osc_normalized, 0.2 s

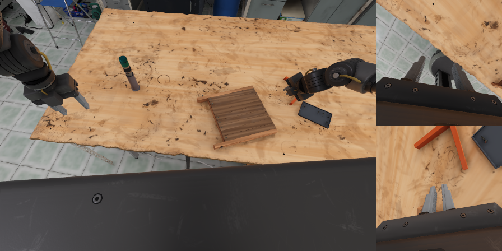R 573 -516 90, 47 -12 -87, -81 -46 -37, 13. L 419 350 269, 0 0 -100, 26 -96 0, 60. Base. Camera 112 -4 721, 44 -3 -90, -6 -100 0

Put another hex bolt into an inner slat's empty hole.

[-0.101, -0.219, -0.055, -0.313, -0.081, 0.195, 0.76, 0.000, 0.000, 0.000, 0.000, 0.000, 0.000, -0.09, 0.000, 0.000, 0.000]
